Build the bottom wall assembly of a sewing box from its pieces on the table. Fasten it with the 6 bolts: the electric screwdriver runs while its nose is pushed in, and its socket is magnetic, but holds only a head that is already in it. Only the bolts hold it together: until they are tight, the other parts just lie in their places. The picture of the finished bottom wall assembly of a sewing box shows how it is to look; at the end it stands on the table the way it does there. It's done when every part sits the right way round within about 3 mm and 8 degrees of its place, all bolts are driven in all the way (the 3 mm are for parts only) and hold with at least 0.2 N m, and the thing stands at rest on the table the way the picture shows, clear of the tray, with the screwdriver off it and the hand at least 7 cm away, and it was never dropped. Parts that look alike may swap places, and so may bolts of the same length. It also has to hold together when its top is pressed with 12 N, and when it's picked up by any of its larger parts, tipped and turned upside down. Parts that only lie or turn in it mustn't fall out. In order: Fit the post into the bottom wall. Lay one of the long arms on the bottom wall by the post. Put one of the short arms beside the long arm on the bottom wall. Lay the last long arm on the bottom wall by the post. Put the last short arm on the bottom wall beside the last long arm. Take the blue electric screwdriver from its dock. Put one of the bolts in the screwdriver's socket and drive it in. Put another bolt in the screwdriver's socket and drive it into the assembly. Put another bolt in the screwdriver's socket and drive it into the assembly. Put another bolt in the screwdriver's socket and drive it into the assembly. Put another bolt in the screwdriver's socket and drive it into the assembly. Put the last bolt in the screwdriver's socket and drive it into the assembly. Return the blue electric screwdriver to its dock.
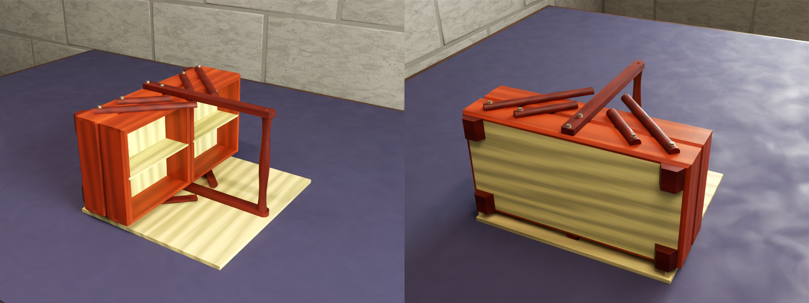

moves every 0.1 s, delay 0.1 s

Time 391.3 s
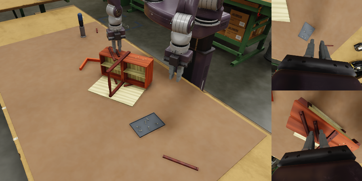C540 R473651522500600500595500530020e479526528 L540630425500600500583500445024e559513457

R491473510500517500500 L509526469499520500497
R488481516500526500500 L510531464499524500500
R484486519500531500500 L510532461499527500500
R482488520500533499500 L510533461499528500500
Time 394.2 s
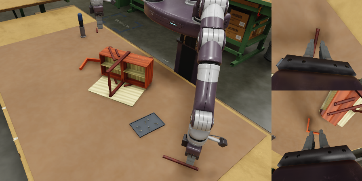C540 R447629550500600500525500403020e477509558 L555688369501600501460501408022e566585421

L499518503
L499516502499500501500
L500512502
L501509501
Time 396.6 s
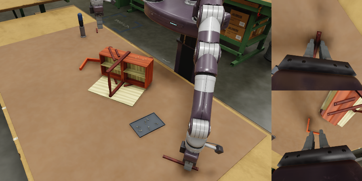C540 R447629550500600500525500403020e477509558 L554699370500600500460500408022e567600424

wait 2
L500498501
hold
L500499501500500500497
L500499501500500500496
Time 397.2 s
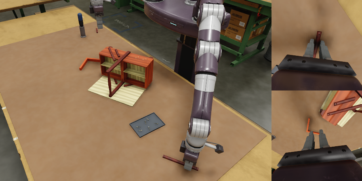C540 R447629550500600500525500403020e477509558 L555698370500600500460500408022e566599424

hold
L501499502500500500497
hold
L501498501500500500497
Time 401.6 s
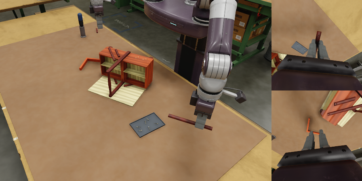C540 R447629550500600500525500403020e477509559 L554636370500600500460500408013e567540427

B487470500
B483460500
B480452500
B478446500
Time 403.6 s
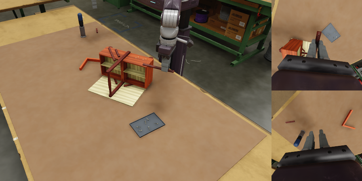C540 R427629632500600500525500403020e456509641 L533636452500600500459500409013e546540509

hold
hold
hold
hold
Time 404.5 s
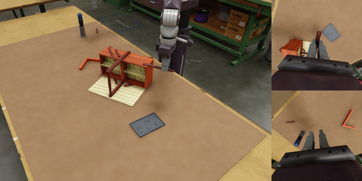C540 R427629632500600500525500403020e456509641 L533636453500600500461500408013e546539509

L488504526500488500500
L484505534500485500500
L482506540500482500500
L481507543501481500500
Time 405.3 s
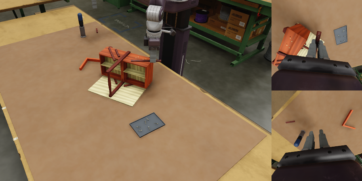C540 R427629632500600500525500403020e456509641 L520641480500600500503500400013e537530521

L480508543501484500500
L482510538501487501500
L487514529500491501500
L493516518500494500500
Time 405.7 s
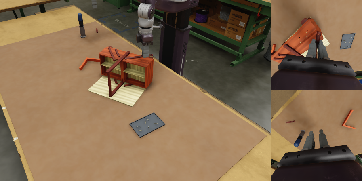C540 R427629632500600500525500403020e456509641 L511645497501600500526499403013e530528528

L497515508
L500510502
L501504500
hold
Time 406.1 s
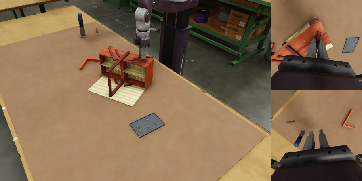C540 R427629632500600500525500403020e456509641 L509652502501600500531500405013e527532528

hold
hold
hold
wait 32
L500501502
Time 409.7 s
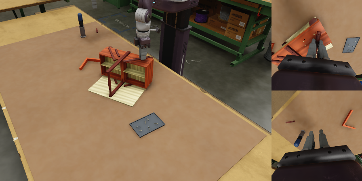C540 R427629632500600500525500403020e456509641 L509652502501600500531500405013e527532528

L499502504
L498504506
L498505507
L498505505500500501500
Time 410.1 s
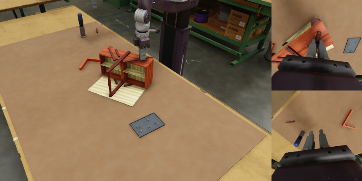C540 R427629632500600500525500403020e456509641 L508654504501600500531499405013e525533528

L499504503
L501503501
L501502501
L501502501
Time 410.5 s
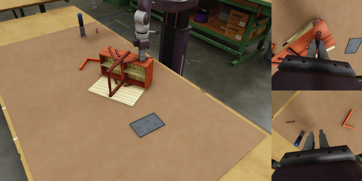C540 R427629632500600500525500403020e456509641 L508655505500600500531500405013e525534528

L501502501
hold
hold
L500501501
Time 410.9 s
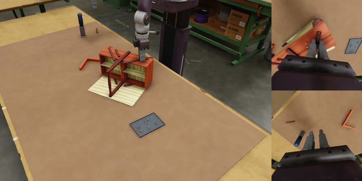C540 R427629632500600500525500403020e456509641 L508656505500600500531500405013e525535528

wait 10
L500499501
hold
hold
hold
hold
hold
L500499501500500500514
L500499501500500500508
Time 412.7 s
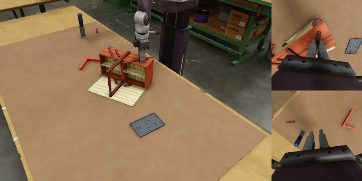C540 R427629632500600500525500403020e456509641 L508656505500600500531500405013e525535528

hold
hold
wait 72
L501498501
R500500506500503500500 L501489501
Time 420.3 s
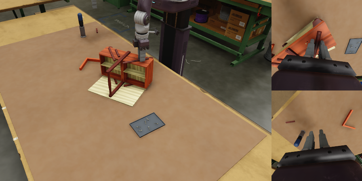C540 R427629632500600500525500403020e456509641 L508656505500600500531500405021e525535528

R498502513500508500505 L501478501500499500500
R496505525500516500500 L505468502500493500500
R495508536500523500497 L510462504500485500500
R493510545500527500500 L515464506500476500500
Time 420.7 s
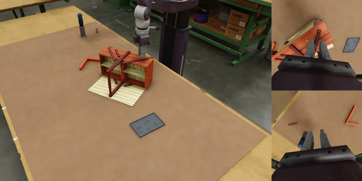C540 R425631639500600500508500400025e453510646 L509646505500600500538500407021e529525533

R491511549500530500500 L518469507501469500500
R491511550501531501500 L519473507501467500500
R491511550501531501500 L517476506501468500500
R491510550501530500500 L514482505501476499500
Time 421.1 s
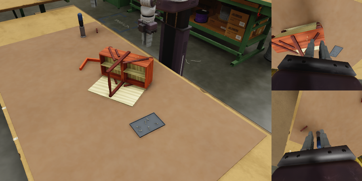C540 R421636660500600499465499406024e449515660 L516633508500600499573500432021e537515539

R491510550501529500500 L510488503501485499500
R491512548501528500500 L505494502500492500500
R491515545501527500500
R492522538501525500500
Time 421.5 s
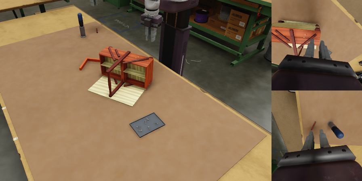C540 R417640678501600499433499426022e446520670 L519629509500600500585500448021e539512541

R494529531501522501500
R496538523502520501500
R498546516501518500500
R498549512501517500500
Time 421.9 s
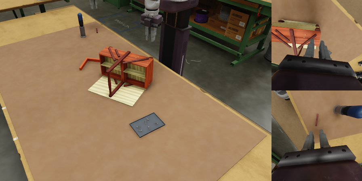C540 R414653692501600499412500452022e441532681 L519629509500600500586500448021e539512541

R498549512501516501500
R499548510501514501500
R500545508501511501500
R501535505501506501500
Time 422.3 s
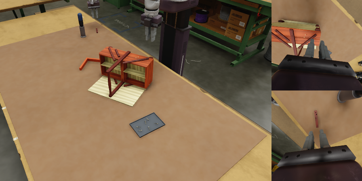C540 R412677697501600499403501476022e435557687 L519629509500600500586500448021e539512541

R501523502
R501511500
R501503500500500501500
R501499500
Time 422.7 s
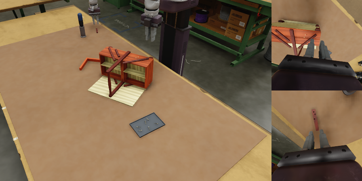C540 R412685698501600500402501479022e435563687 L519629509500600500586500448021e539512541

hold
hold
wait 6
R501501500
R501506500
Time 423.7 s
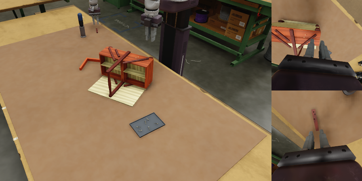C540 R412685698501600500402500479022e435563687 L519629509500600500586500448021e539512541

R501511501
R501517502
R500519502
R500517502
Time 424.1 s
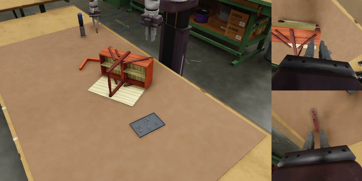C540 R412692699501600500402501479022e435571688 L519629509500600500586500448021e539512541

R500513501
R501510500
R501507500
R500505500
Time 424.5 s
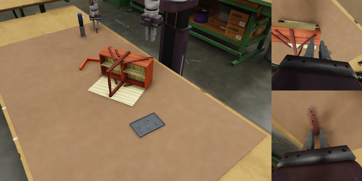C540 R412697699501600500402501480022e435575688 L519629509500600500586500448021e539512541

R501503499
hold
hold
hold
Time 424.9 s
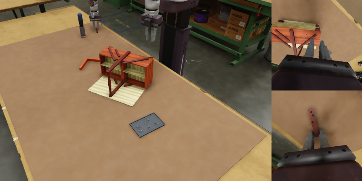C540 R412699699500600500402500480022e435577688 L519629509500600500586500448021e539512541

hold
hold
hold
R501498499
R502497499
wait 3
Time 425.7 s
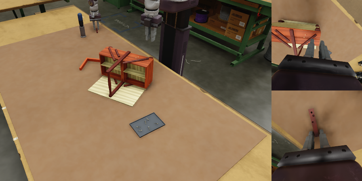C540 R412698699501600500402500479022e435576688 L519629509500600500586500448021e539512541

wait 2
R501499500500500500497
R501499500500500500508
R501498500500500501497
hold
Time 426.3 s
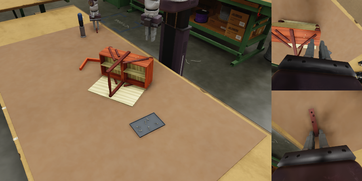C540 R412698699500600500402500480019e435576688 L519629509500600500586500448021e539512541

R501499500
R501499500500500500496
R501499500500500500508
R501499500500500500497
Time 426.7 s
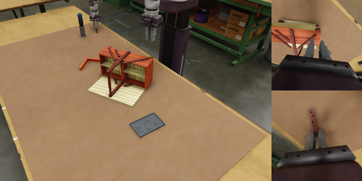C540 R412698699500600500402500480017e435576688 L519629509500600500586500448021e539512541

hold
hold
R501499500500500500497
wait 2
R501499500500500500496
R501499500500500500508
hold
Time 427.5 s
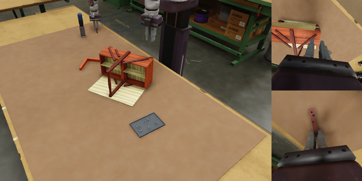C540 R412698699500600500402500480012e435576688 L519629509500600500586500448021e539512541

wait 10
R501497500500500500490
R501490500
R501480500
R500467500
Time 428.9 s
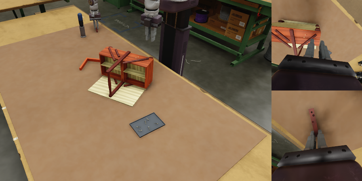C540 R412694699500600500402500480012e435572688 L519629509500600500586500448021e539512541

R501457500500500500500
R501449499
R501446498
R501446499
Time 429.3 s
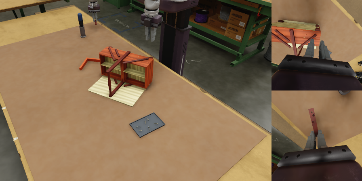C540 R411674699499600500402499480012e437553687 L519629509500600500586500448021e539512541

R502446500
R502445500
R502445499
R502445497
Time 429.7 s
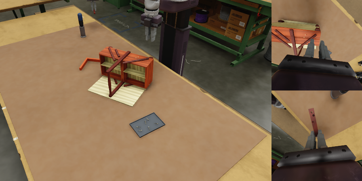C540 R412654699499600500402499480012e441538685 L519629509500600500586500448021e539512541

R501449493500498500500
R497461483501494503500
R493474472502490505500
R489486461503486507500
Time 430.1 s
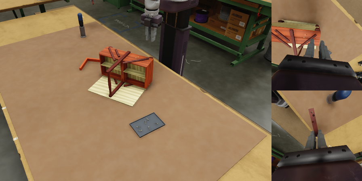C540 R411636693496600502404497474012e448521679 L519629509500600500586500448021e539512541

R487493453504483509500
R487496450503482511500
R487495449502482511500
R487494449502482511500 L502499500
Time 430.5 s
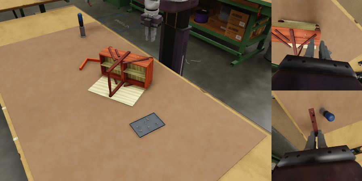C540 R404633671480598505416485448012e450515663 L519629509500600500586500448021e539512541

R487494448501482512500e499494472
R490494446501482512500 Le500501500
R493495444501482511500e498496471 L499500500
R497495443500483511500 L493500500497502502500e499501505
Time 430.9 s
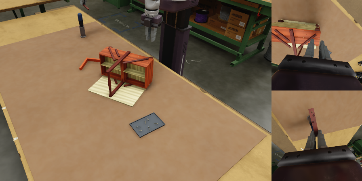C540 R400631653466594500433475430012e450514655 L519629509500600500586500448021e538512540

R500494444499483512500e501498471 L483499499492505505540
R506495445499482512500 L471499501488509509540e496501516
R509491446498482512500e505498473 L460496500484511512535
R513494446498482511500 L457497501483511514500e493504516
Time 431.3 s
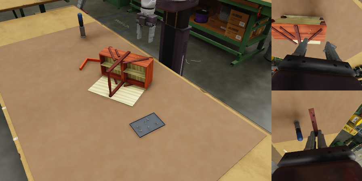C540 R401629629452587490457467416012e452513642 L509629509491599487580500440070e537511543

R513493444497482511500e505501472 L455493500483511515500
R516496444497482511500 L455495501484510516500
R516494444496482511500 L452493502484509517500
R517496444496482511500 L453496504485509517500
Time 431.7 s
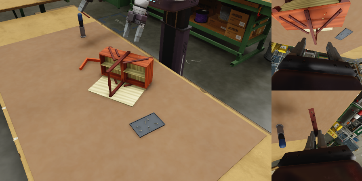C540 R407626606443578474486460410012e455514631 L490627508467589467570500429070e532513548

R517495447496482509500 L456495505486510517500
R519496456498480505500 L464496508490512513500
R522496465501477502500 L472497512496514508500
R524496475504473498500 L482499518503517502500
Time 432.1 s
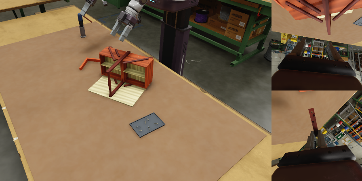C540 R414625585445571456515457411012e459516621 L473626510445574460558500419070e526519550

R525496483505471495500 L492501523507520498500
R525496488504470495500 L498501524509523496500
R525496489501469496500 L500501524510524497500
R525496489498469498500 L501502524510524499500
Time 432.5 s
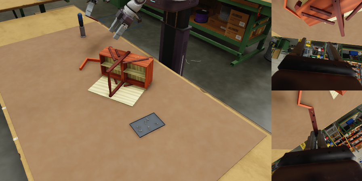C540 R426623577473576441553460425012e459513624 L469626521439578489528509404070e525517545

R526496489495469499500 L501501524511524503500
R527495489491469501500 L501500525511523506500
R527494489488470502500 L501499526510523509500
R527493489485471503500 L500498526509523512500
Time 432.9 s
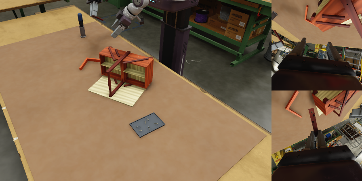C540 R437621572502568427579455460012e454515625 L468626531435573522493523403070e523519536

R526493489482472505500 L500496526508522515500
R526493489480473507500 L500496525508521518500
R526492489477474507500 L501495524508521520500
R526491489474476508500 L501495524508520522500
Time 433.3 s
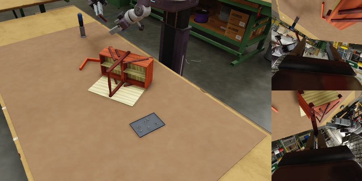C540 R447618567525551418590457501012e450521625 L468625540431555547462528412070e522526531

R525491490472478509500 L501494523507519525500
R525491491471479509500 L502493523507517527500
R524491492471481508500 L503493523508516527500
R521492494473485507500 L503495520507513525500
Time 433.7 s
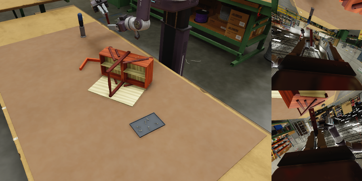C540 R457615563548522415587477544012e444534621 L468622550433525570432516429070e520540524

R516494497477490505500 L502496516506510521500
R511495499484493503500 L502497511505507515500
R506497500491496502500 L502498506503504509500
R503498500
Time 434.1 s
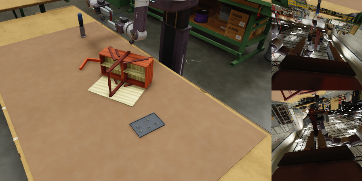C540 R463612561559501419581498559012e442544617 L468621556440502580420501440070e515553523

L501499502
R501499501499500500500
hold
hold
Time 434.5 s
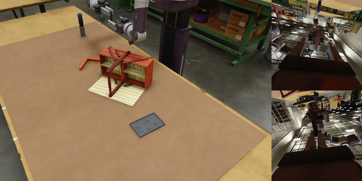C540 R463612561560499420580499560012e442546616 L468621556440500580420500440070e515555523

hold
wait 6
L501499501500500500460
L498498503
L495498506
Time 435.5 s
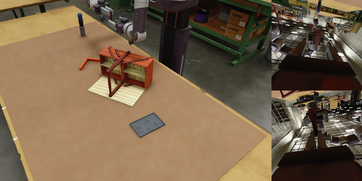C540 R463612561560499420580499560012e441546616 L468621556440500580420500440049e515555523

L492497509
L491496511
L492497510
L494498508
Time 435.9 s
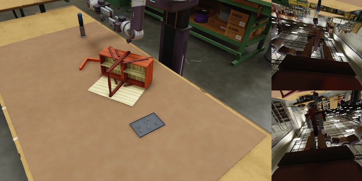C540 R463612561560499420580499560012e441546616 L464620560440500580420500440030e512554526

L497499506
L498499505
L499499503
hold
